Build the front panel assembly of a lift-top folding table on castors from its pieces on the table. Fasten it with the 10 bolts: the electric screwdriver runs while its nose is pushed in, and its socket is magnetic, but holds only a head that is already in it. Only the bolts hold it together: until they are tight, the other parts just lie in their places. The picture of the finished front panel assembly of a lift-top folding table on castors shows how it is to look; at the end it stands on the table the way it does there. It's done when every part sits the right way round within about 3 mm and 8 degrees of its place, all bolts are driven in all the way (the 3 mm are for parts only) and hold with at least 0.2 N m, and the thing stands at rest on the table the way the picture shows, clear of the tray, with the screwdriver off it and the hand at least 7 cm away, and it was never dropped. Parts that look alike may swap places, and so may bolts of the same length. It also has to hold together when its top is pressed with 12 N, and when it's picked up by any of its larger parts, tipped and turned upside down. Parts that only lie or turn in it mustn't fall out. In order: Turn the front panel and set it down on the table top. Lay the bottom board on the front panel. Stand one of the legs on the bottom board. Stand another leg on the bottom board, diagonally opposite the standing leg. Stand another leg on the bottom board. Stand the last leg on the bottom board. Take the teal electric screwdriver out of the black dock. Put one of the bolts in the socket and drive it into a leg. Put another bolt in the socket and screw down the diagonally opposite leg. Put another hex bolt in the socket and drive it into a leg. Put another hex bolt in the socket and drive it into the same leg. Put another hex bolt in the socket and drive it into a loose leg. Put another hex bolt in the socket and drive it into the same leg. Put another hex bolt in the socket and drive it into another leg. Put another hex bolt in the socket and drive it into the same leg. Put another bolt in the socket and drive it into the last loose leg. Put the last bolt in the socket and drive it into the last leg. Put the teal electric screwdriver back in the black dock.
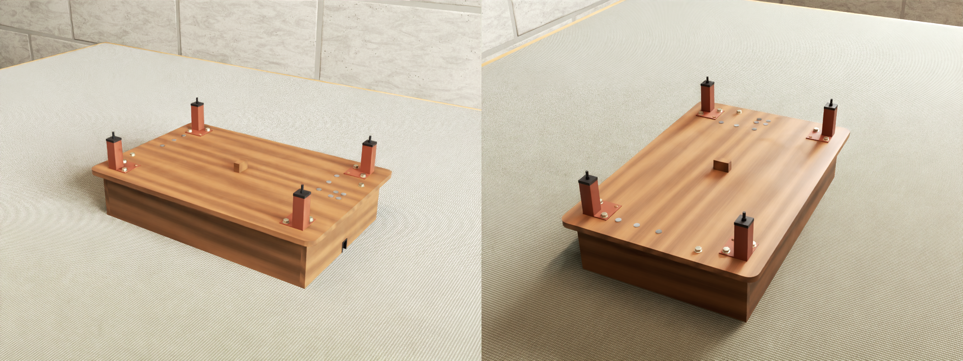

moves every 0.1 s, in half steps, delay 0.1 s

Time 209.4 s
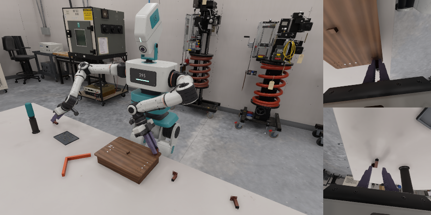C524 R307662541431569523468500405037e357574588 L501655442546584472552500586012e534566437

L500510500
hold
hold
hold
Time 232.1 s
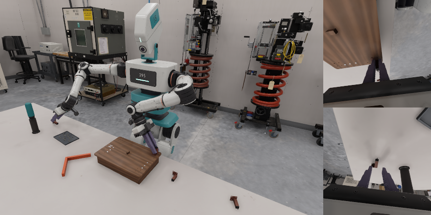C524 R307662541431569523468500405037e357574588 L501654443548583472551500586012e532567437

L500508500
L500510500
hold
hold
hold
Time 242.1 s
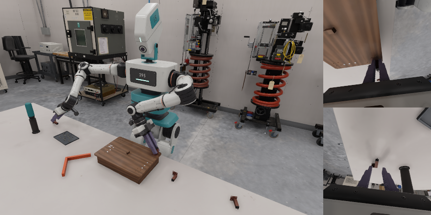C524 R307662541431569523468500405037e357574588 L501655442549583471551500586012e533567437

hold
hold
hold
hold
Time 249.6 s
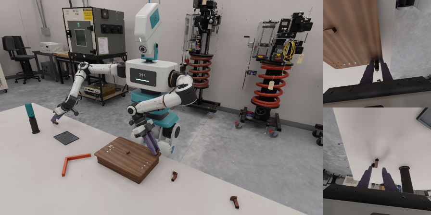C524 R307662541431569523468500405037e357574588 L501655442548583472551499586023e533567437

L502502498
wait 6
L502502500500500500477
hold
hold
hold
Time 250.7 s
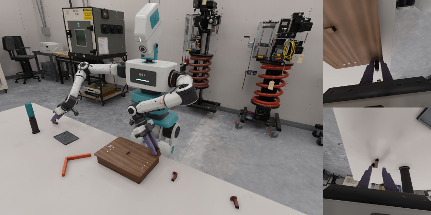C524 R307662541431569523468500405037e357574588 L502655442548583472551500586023e534567437

hold
hold
L500506500500500500500
hold
hold
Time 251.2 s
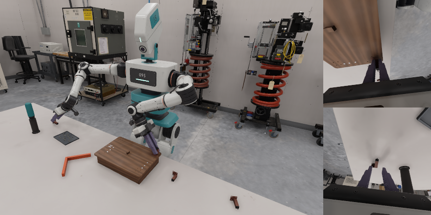C524 R307662541431569523468500405037e357574588 L502655442548583472551500586012e534567437

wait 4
L500502500
L500498500
L502492500
L502484498
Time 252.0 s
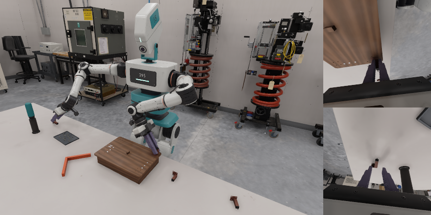C524 R307662541431569523468500405037e357574588 L502654442548583472551499586012e534567437

L500484500
L500490500
L500494500
hold
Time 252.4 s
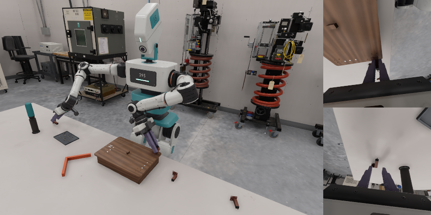C524 R307662541431569523468500405037e357574588 L502652442548583472551500586012e535565437

hold
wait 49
L498506502
L496510504498500498500
L494514504498500496500
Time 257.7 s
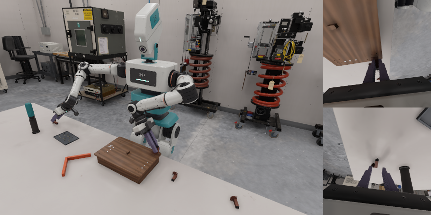C524 R307662541431569523468500405037e357574588 L502652442548583471551500586012e534566437

L494516504e480504502
L498514502
L500508500498500500500
L500508500
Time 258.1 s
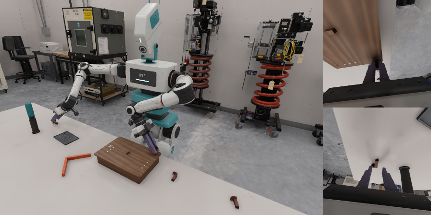C524 R307662541431569523468500405037e357574588 L501654443550582470551500586012e531567438

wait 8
L500506500
L500504500
L500500500
L500496502
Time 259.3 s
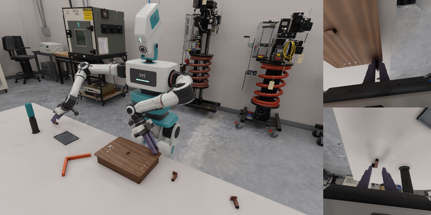C524 R307662541431569523468500405037e357574588 L501654442550581470551501586012e530567438

hold
hold
L498504500
L500508500
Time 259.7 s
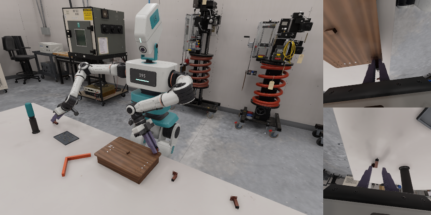C524 R307662541431569523468500405037e358574588 L501654443550582470551500586012e531566438

L500508500
L500508498
hold
hold
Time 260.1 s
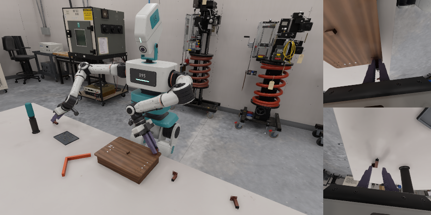C524 R307662541431569523468500405037e357574588 L501655443550581470551501586012e530567438

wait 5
L500506498
L500502500
L500498500
L500496498
hold
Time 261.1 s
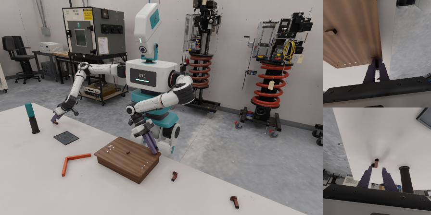C524 R307662541431569523468500405037e357574588 L501654443550582470551500586012e530567438

L500502498
L500506498
L500508500
L500506500
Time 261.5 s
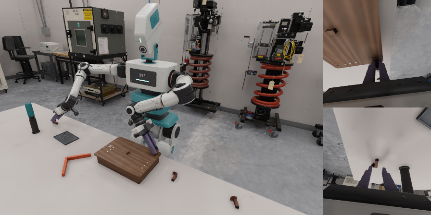C524 R307662541431569523468500405037e358574588 L501654442550582470551500586012e531567438

L500508500
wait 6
L500506500
L500504500
L500500500
L500496500
L502496500
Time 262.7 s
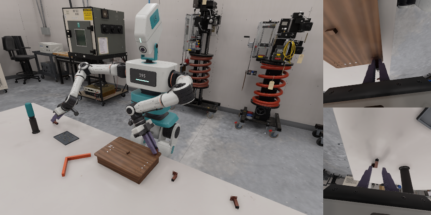C524 R307662541431569523468500405037e357574588 L501654442550582470551500586012e531567438

L502498502
L502504502
L500508502
L500508500
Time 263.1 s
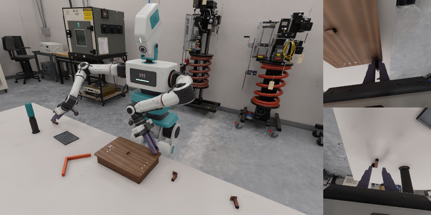C524 R307662541431569523468500405037e358574588 L501654443550582470551500586012e531567438

L500508500
hold
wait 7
L500504498
L500502498
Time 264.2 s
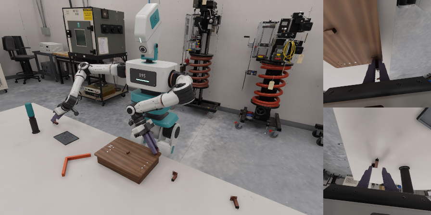C524 R307662541431569523468500405037e358574588 L501655443550581470551501586012e531567438

L500498498
L500498500
hold
L500502502
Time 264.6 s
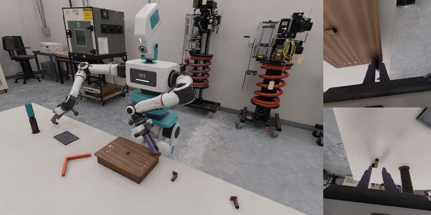C524 R307662541431569523468500405037e357574588 L501654442550582470551500586012e531567438

L500506500
L500508500
L502508500
hold
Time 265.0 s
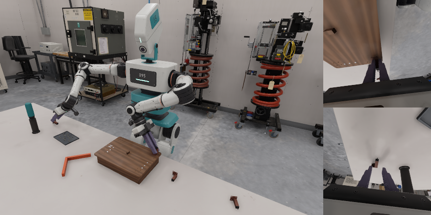C524 R307662541431569523468500405037e358574588 L501655443550581470551501586012e531567438

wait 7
L502504500
L502500498
L500496498
L500496500
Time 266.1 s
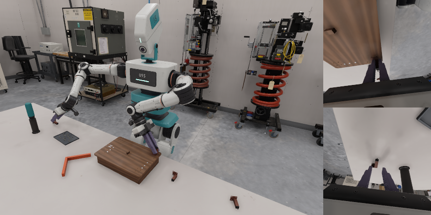C524 R307662541431569523468500405037e357574588 L501654442550582470551500586012e531567438

L500500502
L500504502
L500508502
L500508500
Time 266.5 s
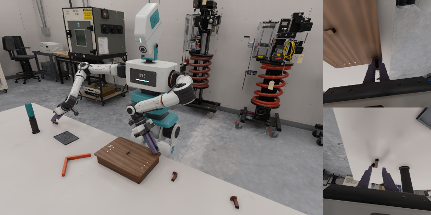C524 R307662541431569523468500405037e358574588 L501654443550582470551500586012e531567438

L500508500
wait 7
L500506500
L500504500
L500500500
L500496500
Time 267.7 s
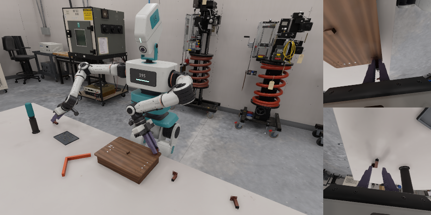C524 R307662541431569523468500405037e358574588 L501654443550581470551501586012e531567438

hold
L500498502
L500504502
L500508500
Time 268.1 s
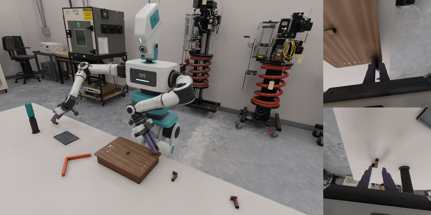C524 R307662541431569523468500405037e358574588 L501654443549582470551500586012e531567438

L500508500
L500508500
hold
hold
hold
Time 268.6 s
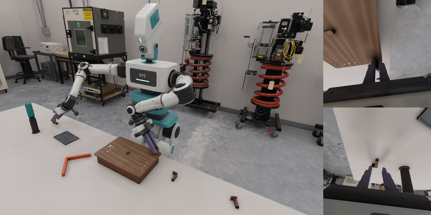C524 R307662541431569523468500405037e358574588 L501655443550581470551501586012e531567438

hold
hold
hold
L500508500502500500515
L500504500502500500511
L500502500
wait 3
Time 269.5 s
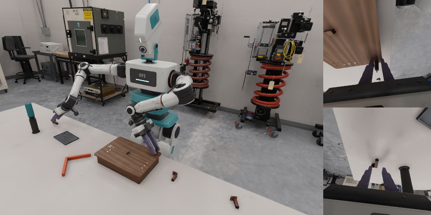C524 R307662541431569523468500405037e358574588 L501655443550582470551500586023e531567438

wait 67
L502502498
L504502498
L504502498
L504502498
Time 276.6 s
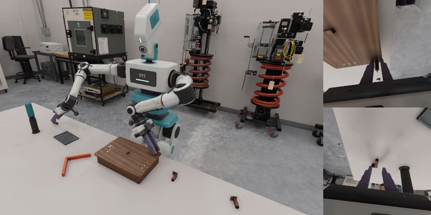C524 R307662541431569523468500405037e357574588 L501655443550582470551500586023e531567438

hold
hold
hold
hold
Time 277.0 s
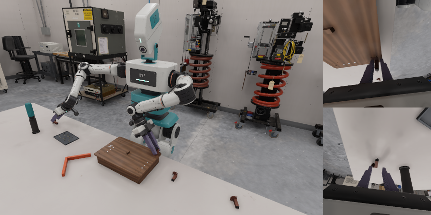C524 R307662541431569523468500405037e357574588 L502655443550582470551500586023e532567438

hold
L500500500500500500477
hold
hold
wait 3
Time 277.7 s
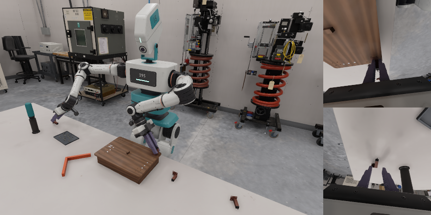C524 R307662541431569523468500405037e357574588 L502655443550581470551500586012e531567438

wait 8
L500498500
L500494500
L500488500
L498484500
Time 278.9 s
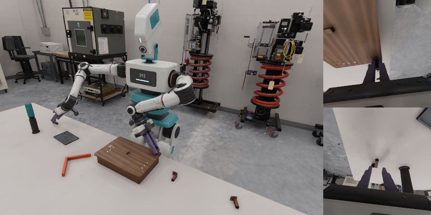C524 R307662541431569523468500405037e357574588 L502654443550582470551500586012e532567438

L500486500
L500490498
L500494498
hold
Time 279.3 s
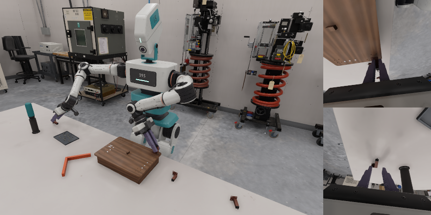C524 R307662541431569523468500405037e357574588 L502651442550582470551500586012e532565438

hold
hold
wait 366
L500502500
L498506502
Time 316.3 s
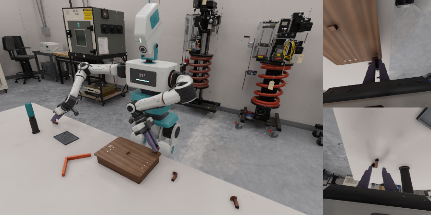C524 R307662541431569523468500405037e357574588 L502651442550582470551500586012e532565438

L494510502498500500500
L492514503
L494516502
L498512500498500500500
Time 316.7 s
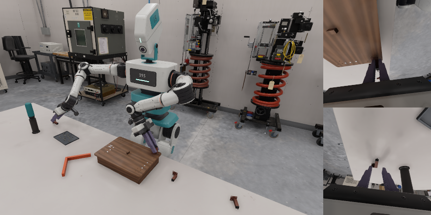C524 R307662541431569523468500405037e357574588 L500654443550581469551501586012e530566438

L500508500
L500504500
hold
hold
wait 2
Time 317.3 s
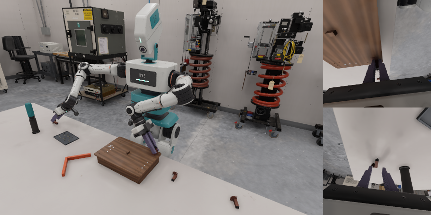C524 R307662541431569523468500405037e357574588 L500655443550581469551502586012e530567438

hold
hold
L500502498500500500514
L500502500500500500511
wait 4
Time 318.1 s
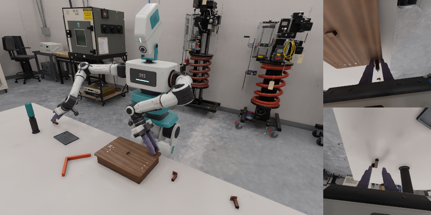C524 R307662541431569523468500405037e358574588 L500655443550581469551502586026e529568438

hold
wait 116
R502500500 L500496500
R504498502 L500492500
R506498503 L498482500
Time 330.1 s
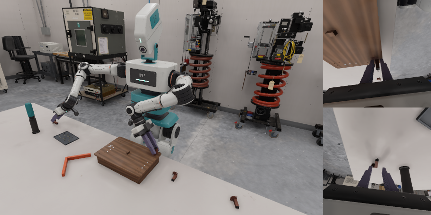C524 R307662541431569523468500405037e357574588 L500655443550581469551502586023e530567438

R508498501 L496472502
R508498501 L492462503502500502500
R508498501 L488454499504500504500e504452506
L479450492509500511500e519440507
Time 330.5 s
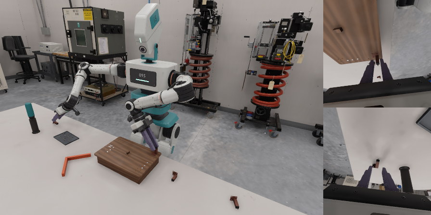C524 R309662542431569523468500405037e358574589 L499648443548582470551501586023e530564438

R502500500 L466454483516500523500
L456464472523500534500
L447478462528500544500
L443488461528500546500
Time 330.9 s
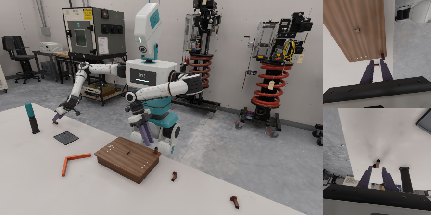C524 R309662542431569523468500405037e358574589 L489638438526595484551500586023e544556439

L449500464526500542500
L462508471519500533500
L474510482512500521500
L485506491507500513500
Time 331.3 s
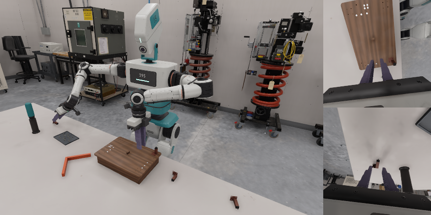C524 R309662542431569523468500405037e358574589 L480639431502600499551499586023e553561439

hold
L500502498
hold
L500500500
hold
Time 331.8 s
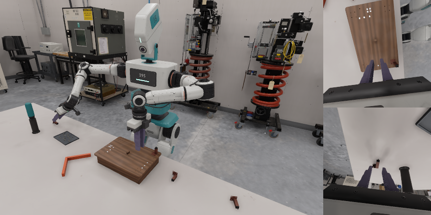C524 R309662542431569523468500405037e358574589 L480639431500600501551500586023e554562439

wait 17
R500502500500500500486
R496508502
R492514503
R488522505
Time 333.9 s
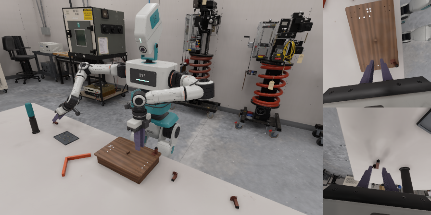C524 R309663542431569523468500405037e358574589 L480639431500600501551500586023e554562439

R486528505500498500500
R488526505
R492520501
R494514500
